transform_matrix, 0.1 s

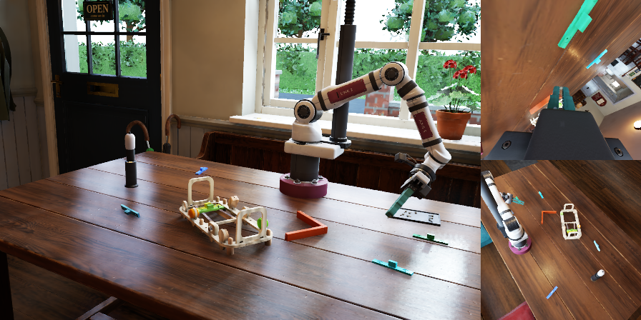R 203 335 58, 75 -35 -56, 66 45 61, 6. Camera 1375 488 471, -85 -46 -24, -49 87 3
matrix: -0.035 0.658 0.752 0.203 0.822 0.447 -0.354 0.335 -0.569 0.606 -0.556 0.058; gripper: 0.006

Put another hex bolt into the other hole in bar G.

matrix: 0.103 0.694 0.712 0.222 0.861 0.297 -0.414 0.323 -0.499 0.656 -0.567 0.060; gripper: 0.000
